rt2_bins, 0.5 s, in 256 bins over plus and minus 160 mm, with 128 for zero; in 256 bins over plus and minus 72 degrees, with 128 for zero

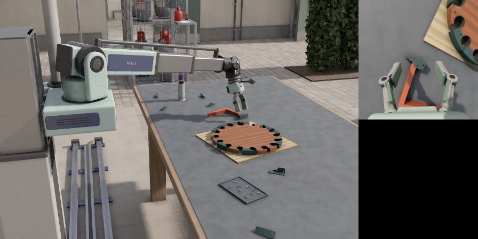R 798 372 51, 16 -38 -91, -70 -69 17, 72. Base. Camera 83 -1375 728, 21 91 -37, 97 -22 -1

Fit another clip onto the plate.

0 122 124 128 146 145 185 199 128 128 128
